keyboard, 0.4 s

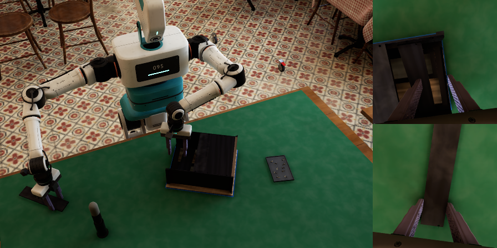R -599 1387 897, 0 100 0, 37 0 93, 52. L -62 1283 1089, 0 100 -1, -99 0 17, 59. Base. Camera 2160, -1 71 70, 100 2 0

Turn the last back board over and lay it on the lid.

R> x10 L> d22 s33 k3
